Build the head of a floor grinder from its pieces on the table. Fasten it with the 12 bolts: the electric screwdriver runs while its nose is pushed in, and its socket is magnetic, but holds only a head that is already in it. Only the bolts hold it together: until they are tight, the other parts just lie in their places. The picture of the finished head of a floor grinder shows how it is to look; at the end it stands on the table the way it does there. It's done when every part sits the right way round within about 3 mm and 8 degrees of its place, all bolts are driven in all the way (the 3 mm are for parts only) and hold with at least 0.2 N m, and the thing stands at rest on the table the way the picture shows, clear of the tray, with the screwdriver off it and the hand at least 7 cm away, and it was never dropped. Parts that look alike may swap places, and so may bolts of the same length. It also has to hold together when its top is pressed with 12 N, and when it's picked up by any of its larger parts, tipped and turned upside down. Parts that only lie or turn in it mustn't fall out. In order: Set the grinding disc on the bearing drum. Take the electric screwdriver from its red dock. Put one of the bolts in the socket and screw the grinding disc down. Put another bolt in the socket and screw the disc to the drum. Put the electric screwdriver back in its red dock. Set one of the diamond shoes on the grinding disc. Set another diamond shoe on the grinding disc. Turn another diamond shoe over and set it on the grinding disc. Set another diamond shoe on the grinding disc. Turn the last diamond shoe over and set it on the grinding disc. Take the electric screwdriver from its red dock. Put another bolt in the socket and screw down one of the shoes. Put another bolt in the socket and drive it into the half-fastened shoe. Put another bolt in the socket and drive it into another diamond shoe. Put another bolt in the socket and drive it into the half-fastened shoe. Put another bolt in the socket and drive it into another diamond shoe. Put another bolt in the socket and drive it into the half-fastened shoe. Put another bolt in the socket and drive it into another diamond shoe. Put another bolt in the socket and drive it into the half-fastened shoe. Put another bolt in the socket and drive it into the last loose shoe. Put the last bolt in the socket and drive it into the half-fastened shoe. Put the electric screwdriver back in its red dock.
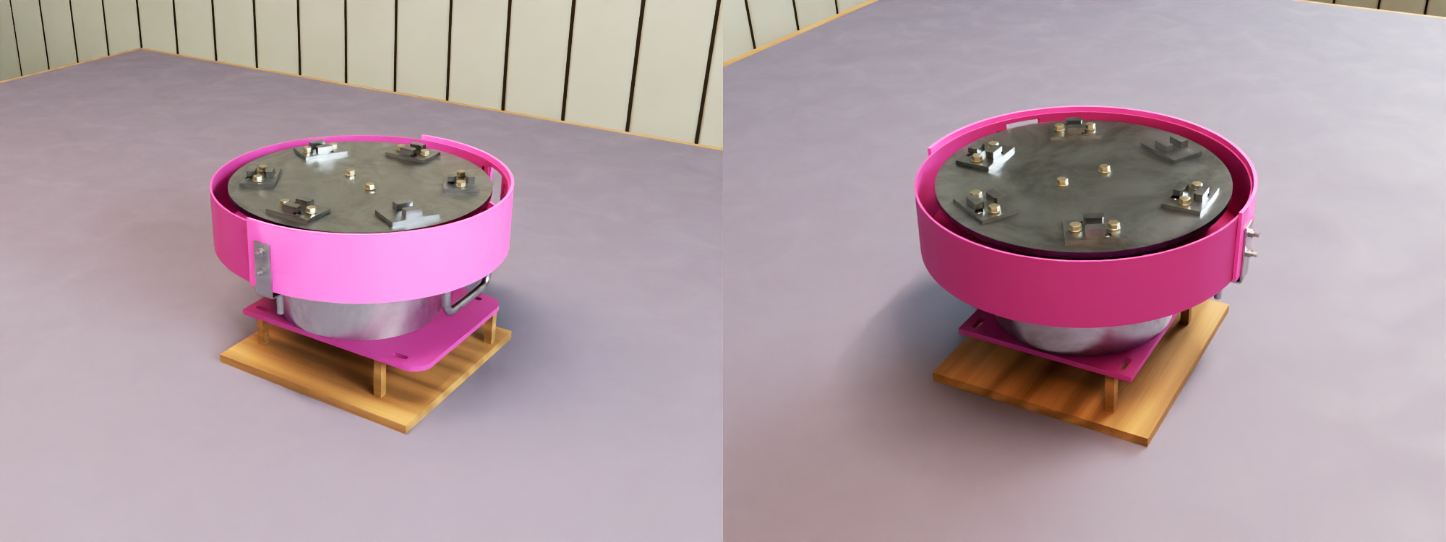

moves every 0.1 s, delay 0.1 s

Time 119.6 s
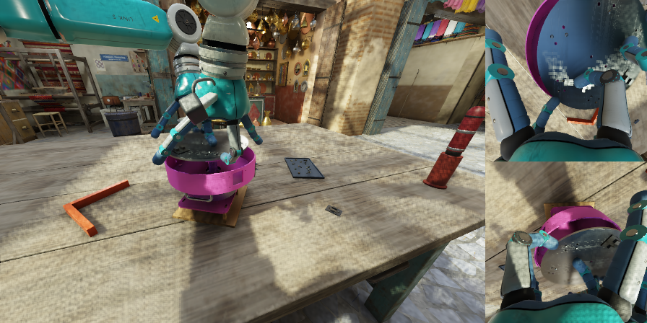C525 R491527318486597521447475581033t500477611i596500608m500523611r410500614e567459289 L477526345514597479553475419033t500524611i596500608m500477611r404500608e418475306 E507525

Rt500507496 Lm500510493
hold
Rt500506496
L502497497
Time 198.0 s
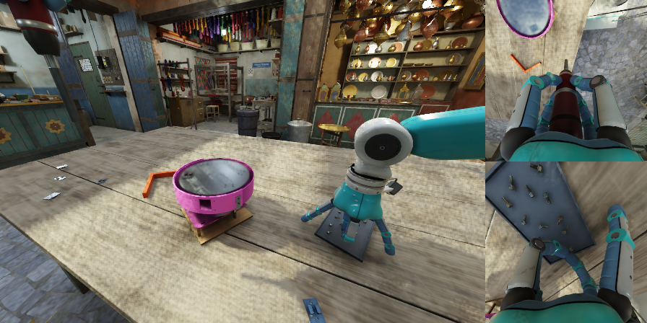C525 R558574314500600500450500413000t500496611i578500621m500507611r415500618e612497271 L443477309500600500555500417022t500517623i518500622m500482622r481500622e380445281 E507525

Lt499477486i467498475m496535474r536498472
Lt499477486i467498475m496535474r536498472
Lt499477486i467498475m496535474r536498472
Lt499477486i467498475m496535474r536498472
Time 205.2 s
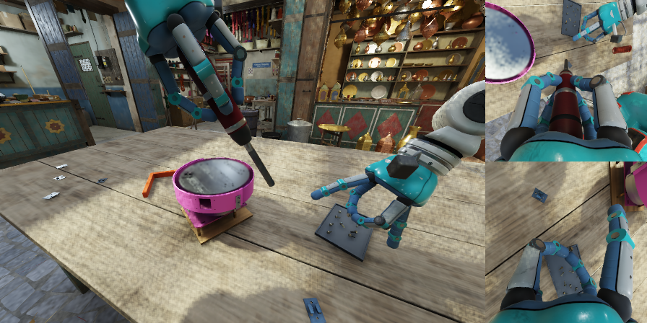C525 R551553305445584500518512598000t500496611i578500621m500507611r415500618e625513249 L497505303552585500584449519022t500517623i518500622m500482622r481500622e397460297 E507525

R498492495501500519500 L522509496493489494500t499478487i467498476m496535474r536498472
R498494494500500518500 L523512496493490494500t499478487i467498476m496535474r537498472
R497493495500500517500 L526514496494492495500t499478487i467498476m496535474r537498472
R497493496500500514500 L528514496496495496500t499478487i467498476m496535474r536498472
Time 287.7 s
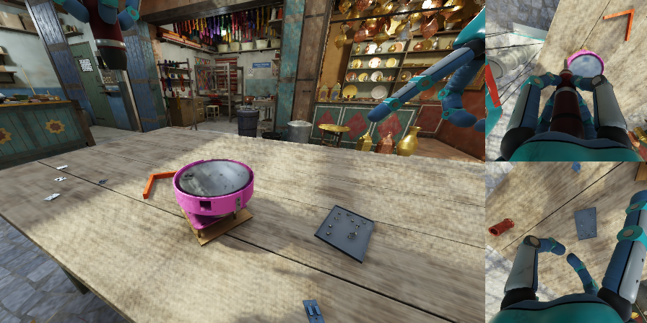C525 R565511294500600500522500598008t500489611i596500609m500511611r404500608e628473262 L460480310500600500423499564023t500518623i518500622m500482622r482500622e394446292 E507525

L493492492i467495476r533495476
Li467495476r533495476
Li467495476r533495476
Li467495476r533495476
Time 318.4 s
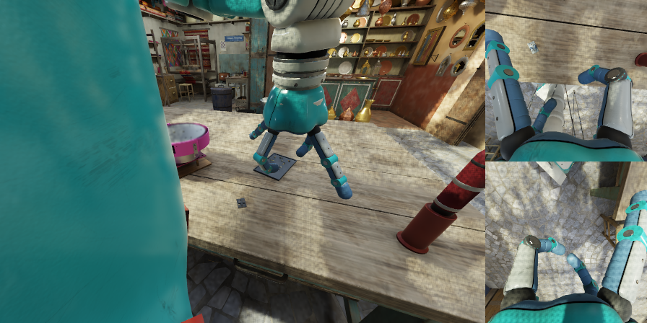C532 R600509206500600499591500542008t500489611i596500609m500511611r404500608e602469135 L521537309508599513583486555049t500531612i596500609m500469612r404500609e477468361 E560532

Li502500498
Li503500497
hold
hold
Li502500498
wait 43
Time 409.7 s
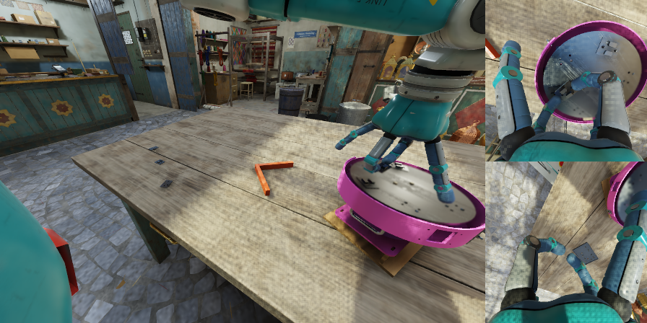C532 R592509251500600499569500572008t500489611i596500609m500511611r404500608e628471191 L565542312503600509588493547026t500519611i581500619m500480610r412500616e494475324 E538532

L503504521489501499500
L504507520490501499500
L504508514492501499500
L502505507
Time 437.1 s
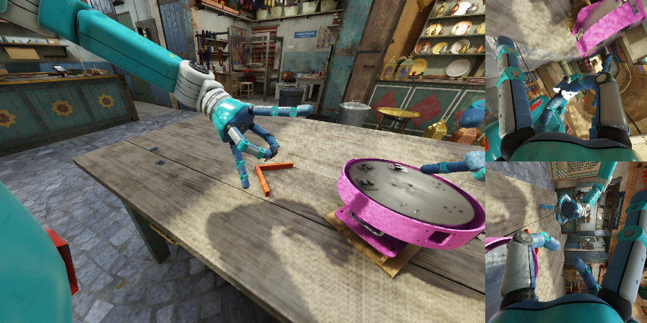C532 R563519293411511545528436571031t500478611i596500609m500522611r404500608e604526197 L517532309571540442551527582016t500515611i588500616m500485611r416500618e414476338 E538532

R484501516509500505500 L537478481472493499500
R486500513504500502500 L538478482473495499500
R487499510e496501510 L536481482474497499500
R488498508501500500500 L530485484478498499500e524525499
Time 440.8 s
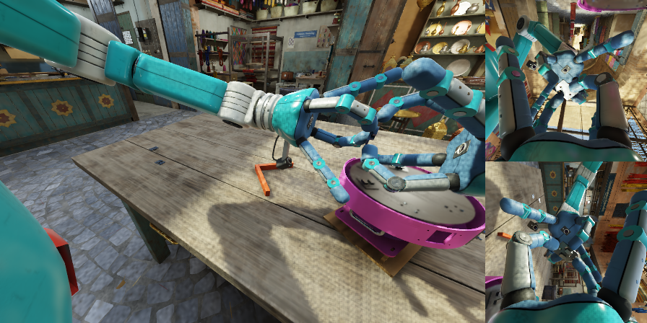C532 R541519297422502563543429555032t500477611i596500609m500523611r404500608e591537194 L542518297578500437544571555016t500515611i588500616m500485611r416500618e432496339 E538532

hold
Rt500503500m500498500
Rt500505500m500496500
Rt500505500
Rt500499500m500496500
R499498500t500500499m500499499
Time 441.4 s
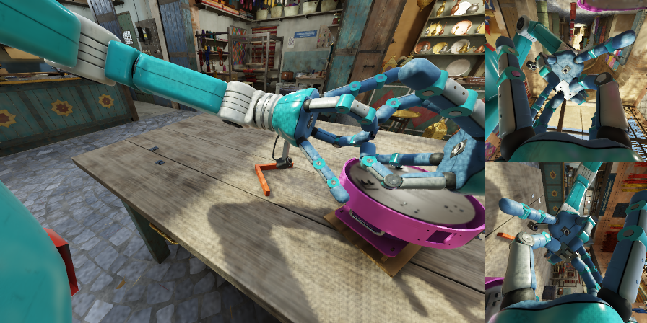C532 R541519298422502563543429556027t500480611i596500609m500520611r404500608e591537195 L542518297578500437544571555016t500515611i588500616m500485611r416500618e432496339 E538532

Rt500502498i496500503m500496498r504500503
Rt500504498i495500504r505500504
Ri495500504r505500504
Ri495500504r505500504
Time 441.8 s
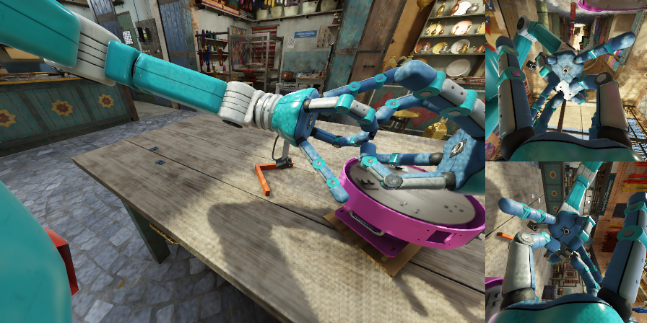C532 R541519298422502563543429555026t500480610i593500611m500519610r406500610e591537195 L542518297578500437544571555016t500515611i588500616m500485611r416500618e432496339 E538532

Ri495500504r505500504
Ri494500504m500496498r505500504
Ri494500504r506500504
Ri494500504r506500504
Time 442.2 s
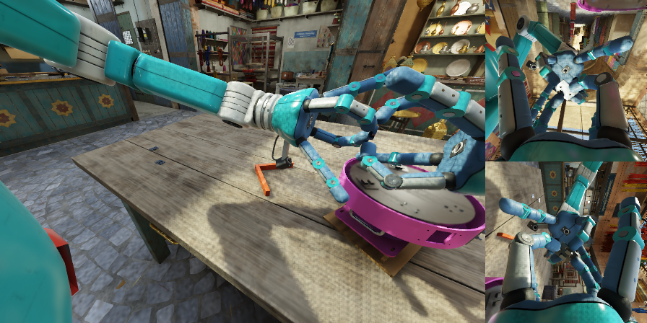C532 R541519298422502563543429555026t500480611i588500615m500519610r412500615e591537195 L542518297578500437544571555016t500515611i588500616m500485611r416500618e432496339 E538532

Ri495500503
Rr504500502
hold
Lt500498499m500503498r498500499
Lt500499500m500501500r499500500
Lt500501500m500499500
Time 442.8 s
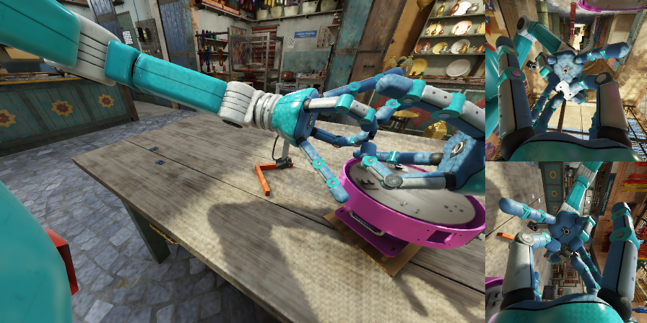C532 R541519298422502563543429555026t500480611i581500619m500519610r419500619e591537195 L542518297578500437544571555016t500515611i588500616m500485611r416500618e432496339 E538532

Lt500503500m500497500
Lt500504500m500496500
Lt500505500i501500499m500494500r498500498
Lt500504500i505500496r494500496
Li504500497r490500493
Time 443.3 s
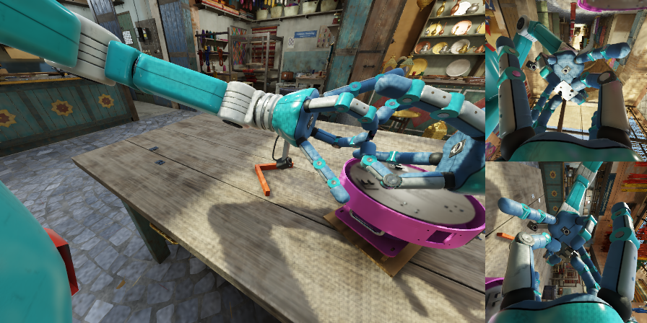C532 R541519298422502563543429555025t500481611i581500619m500519610r419500619e591537195 L542518297578500437544571555025t500519611i587500616m500481611r417500619e432496339 E538532

Lr491500494
Li503500497r495500496
Li504500497r496500497
Li506500495r495500495
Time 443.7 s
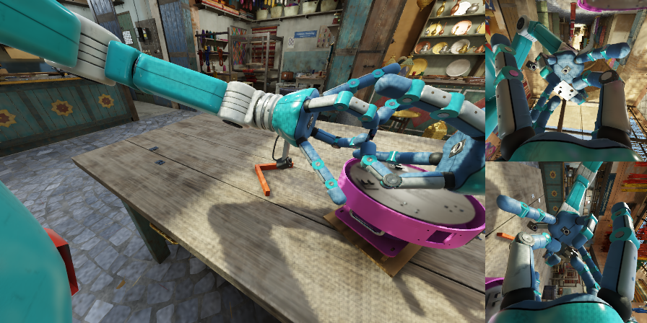C532 R541519298422502563543429555025t500481610i581500619m500519610r419500619e591537195 L542518297578500437544571555029t500521611i591500613m500479611r409500613e432496339 E538532

Lr495500496
Li503500497
Li502500498
hold
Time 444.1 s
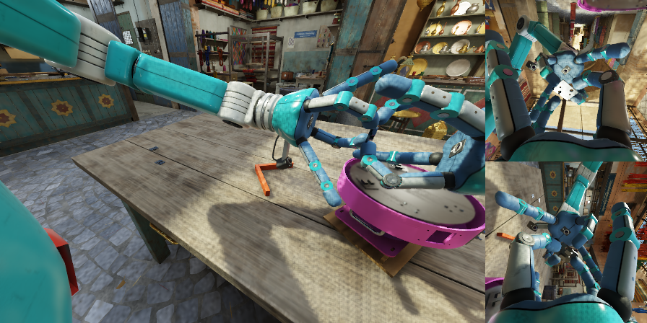C532 R541519298422502563543429555024t500481610i581500619m500518610r419500619e591537195 L542518297578500437544571555029t500521611i595500609m500479611r404500608e432496339 E538532

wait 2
Rm500497499
hold
Rt500502499m500497499
Rt500503499
Rm500497499
hold
Rm500496499
E491498
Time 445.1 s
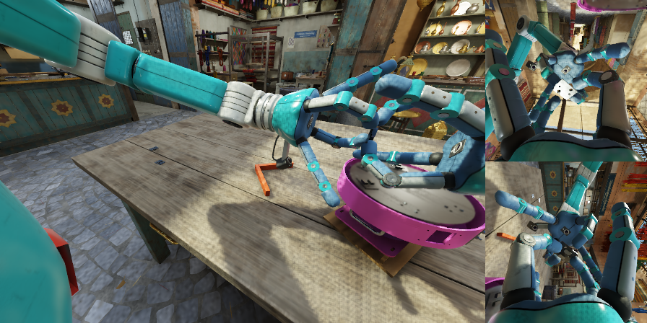C532 R541519298422502563543429555021t500483610i581500619m500517610r419500619e591537195 L542518297578500437544571555029t500521611i596500609m500479611r404500609e432496339 E538532

Rt500502499 E472492
Rt500503499 E454486
Rm500496498 E452485
E467490
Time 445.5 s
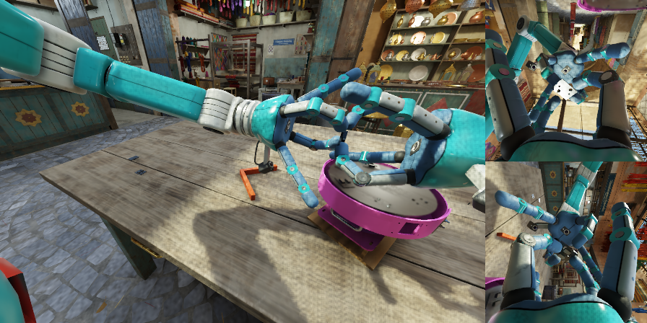C530 R532519302415502553536429560020t500483610i581500619m500516610r419500619e594538206 L533519301585500448537571560029t500521611i596500609m500479611r404500609e419497329 E531530

hold
hold
hold
hold
hold
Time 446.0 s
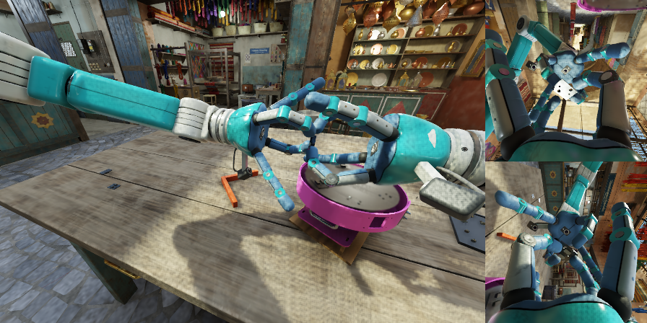C529 R525520304411502545531429563020t500483610i581500619m500517610r419500619e596538214 L527520303589500455532571563029t500521611i596500609m500479611r404500609e410497321 E526528

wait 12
R501499499 L498498500
R503499498 L496498501
R508499497499500499500 L494497502
R511499498498500497500e514492500 L491497503
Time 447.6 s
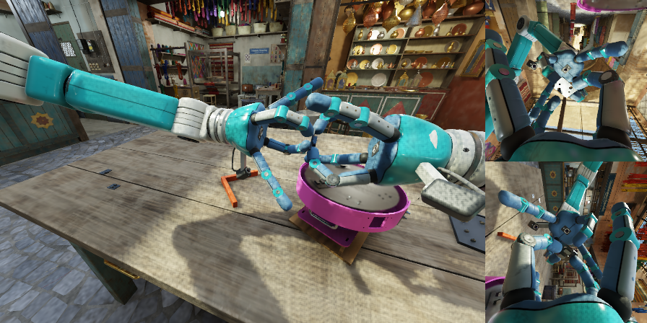C529 R526520304411502545531429563020t500483610i581500619m500517610r419500619e596538213 L526520304589500455532571563029t500521611i596500609m500479611r404500609e410497321 E526528

R514501501495499493500 L490497504501500501500
R517503505493498490500 L489497506502500503500
R520504508491499488500 L488496505504501507500
R521505510490499486500 L486495503506501512500
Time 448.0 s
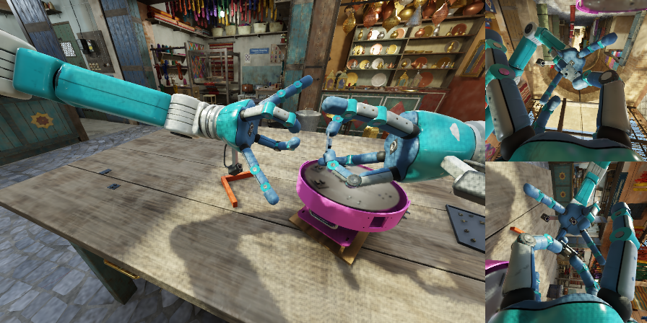C529 R532522304411513543523431568020t500483610i581500619m500517610r419500619e604533215 L522519306589503455530571564029t500521611i596500609m500479611r404500609e406494321 E526528

R520505511489499485500 L485493503508500515500
R518506511489499485500 L484492504508500517500
R517505510490499485500 L483493504509500518500
R518505510490500485500t500503499 L483493504509500518500
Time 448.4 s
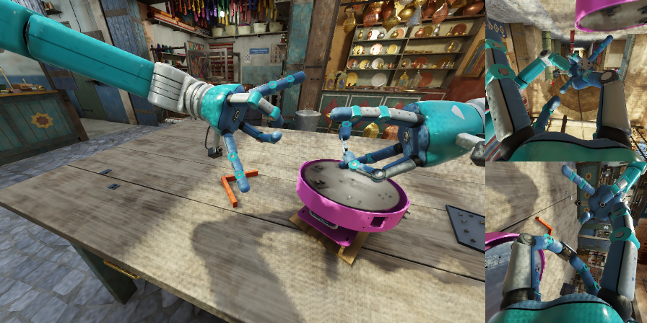C529 R541525309416539538508440579020t500483610i581500619m500517610r419500619e612521223 L515518308586526456515568571029t500521611i596500609m500479611r404500609e403475323 E526528

R518505511490500485500 L484493503509500518500
R518506512490500484500 L484492503509500519500
R517506511490500484500 L485492504509500519500
R517505510490500485500 L485492504510501519500
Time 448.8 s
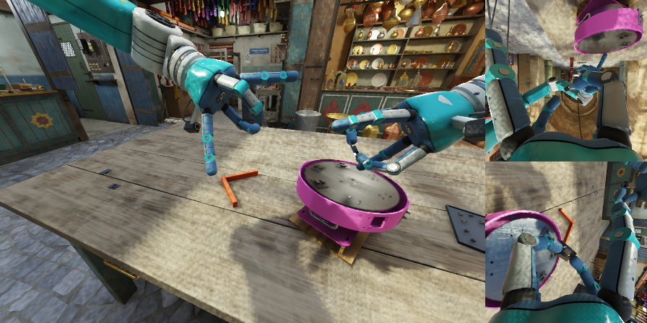C529 R550529314428562530495452588020t500483611i581500619m500516610r419500619e614509232 L508516310575555462497560580029t500521611i596500609m500479611r404500609e405452321 E526528

R518505511490500485500 L485492504510501519500
R518506512490501484500 L486491504509500518500
R518506512490501484500 L487491504509500518500
R518505511491501484500 L487492504509500519500e521467486
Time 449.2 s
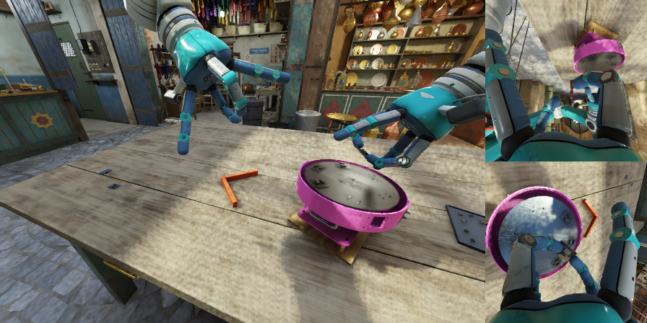C529 R558533319445581519486469594020t500484611i581500619m500516610r419500619e612499241 L501514312556578472483545588029t500521611i596500609m500479611r404500609e412432316 E526528

R518505510491501484500 L487493503509500519500e518475488
R518505510491501484500 L486493503509500519500e516481490
R517506510491501484500 L485493503509500519500e514484492
R517507510491501484500 L486493503510500518500e514488494
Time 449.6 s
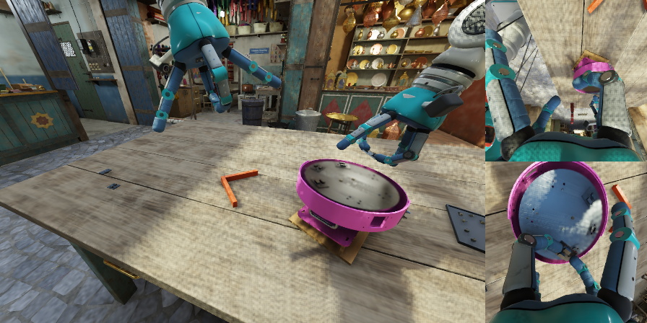C529 R567536324466594506482487598020t500484611i581500619m500516610r419500619e605490250 L494512315531594483473526593029t500521611i596500609m500479611r404500609e420420310 E526528

R516506510492501485500 L487494502509500517500e514491496
R514505509493501486500 L488495501507500515500e514494497
R510502506495500489500 L492495502505500511500e510496499
R505500503497500493500 L495496501504500507500
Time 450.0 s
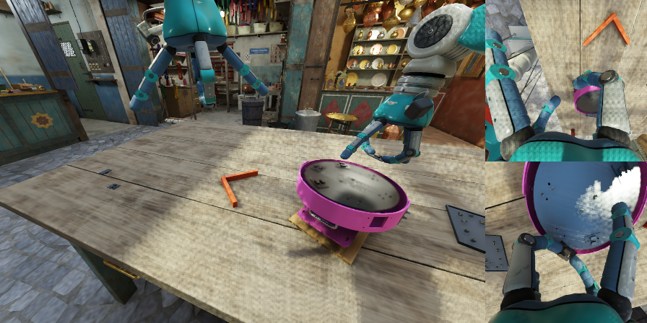C529 R575540328488599494483504598020t500484611i581500619m500516610r419500619e593484259 L488510316506600496468505595029t500521611i596500609m500479611r404500609e425416308 E526528

R503499501 L497498500502500504500e503500501
hold
hold
hold
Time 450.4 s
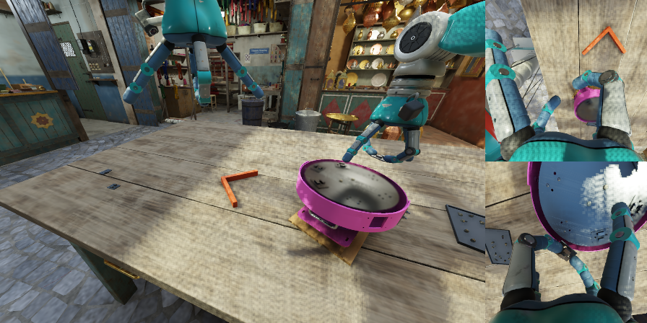C529 R577541329494599491483507598019t500484611i581500619m500516610r419500619e588483261 L486510317499600500468500595029t500521611i596500609m500479611r404500609e427415308 E526528

hold
hold
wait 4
R498500497501500500500
R496502494502500500500
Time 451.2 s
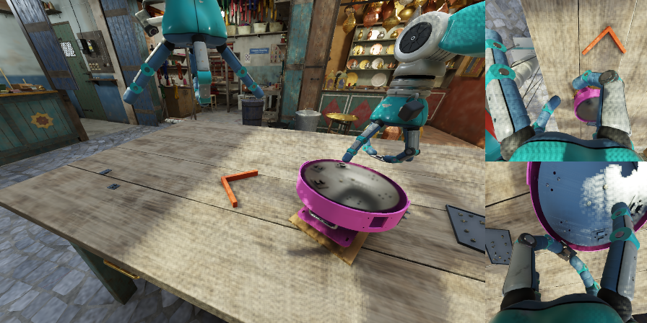C529 R577541329494599492483507598019t500484611i581500619m500516610r419500619e588483261 L487510317499600500468500595029t500521611i596500609m500479611r404500609e427415308 E526528

R494507490503500501500
R491511487504500502500
R491511488504500502500
R493510491503500501500
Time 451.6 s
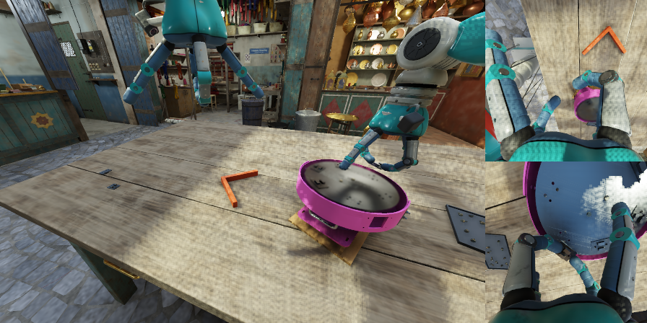C529 R574545325492600496483503598019t500484611i581500619m500516610r419500619e596487257 L487510317499600500468500595029t500521611i596500609m500479611r404500609e427415308 E526528

R496507495
R498503498
R499500500
hold
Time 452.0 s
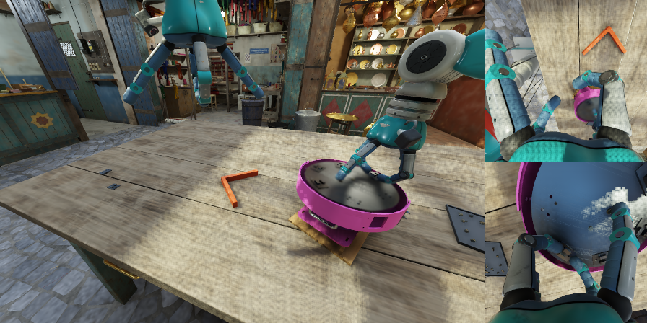C529 R572549323491600499483500599019t500484611i581500619m500516610r419500619e599490255 L487510317499600500468500595029t500521611i596500609m500479611r404500609e427415308 E526528

hold
hold
hold
R500498499
R500497498
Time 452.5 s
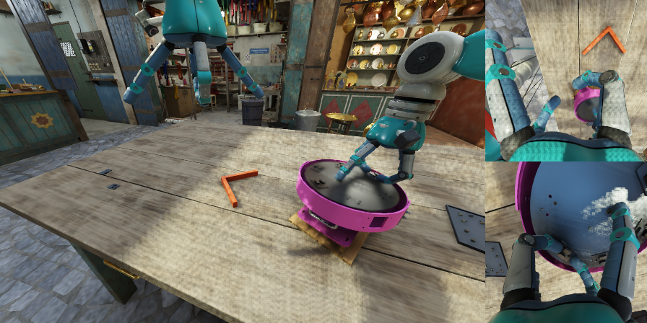C529 R572549323491600498483500599019t500484611i581500619m500516610r419500619e598490255 L487510317499600500468500595029t500521611i596500609m500479611r404500609e427415308 E526528

hold
R500499498
R500500498
R500501499
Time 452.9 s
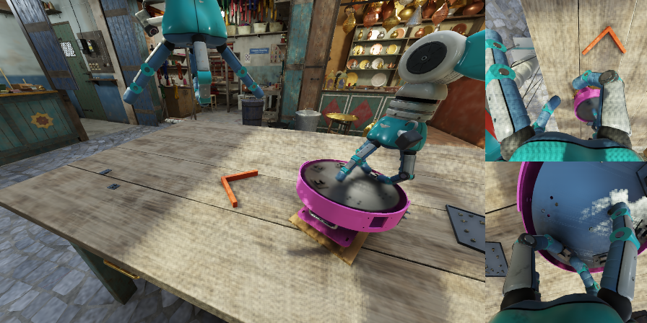C529 R573549323491600498483500599019t500484611i581500619m500516610r419500619e599490255 L487510317499600500468500595029t500521611i596500609m500479611r404500609e427415308 E526528

R500501499
hold
hold
hold
